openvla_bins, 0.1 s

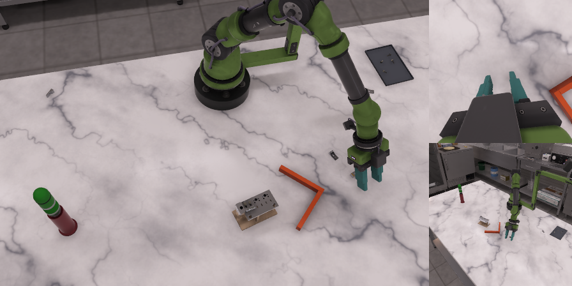R 410 99 1167, 23 78 58, -86 45 -26, 39. Camera 1096, 0 -50 -86

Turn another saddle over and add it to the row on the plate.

127 125 129 133 124 128 106
